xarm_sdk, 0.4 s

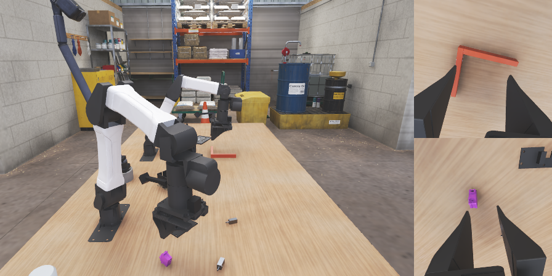R 270 -462 86, 0 -1 -100, 53 85 -1, 40. L 399 292 105, -8 0 -100, -3 100 1, 75. Camera 368 -1014 498, 0 96 -30, 100 -1 -1
right.set_servo_cartesian([269.5, -462.3, 86.0, -179.6, 0.3, 148.2])
right.set_gripper_position(453)
left.set_servo_cartesian([398.9, 291.9, 104.6, 179.7, -4.5, -178.4])
left.set_gripper_position(850)

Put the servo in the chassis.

right.set_servo_cartesian([253.6, -477.6, 80.0, -179.7, 0.1, 138.9])
left.set_servo_cartesian([398.9, 291.6, 104.6, 179.7, -4.5, -178.4])
